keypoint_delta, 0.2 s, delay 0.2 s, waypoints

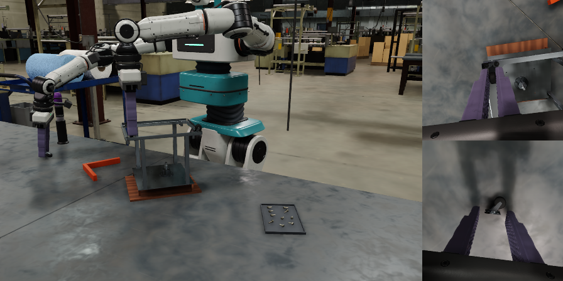R -645 436 1316, -15 99 5, 18 8 -98, 44. L -215 253 949, 0 100 0, -30 0 95, 12. Base. Camera 459, 0 29 96, 100 0 0

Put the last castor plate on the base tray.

R499504501507504461493497539 L500501500504501489497501511 B500500500
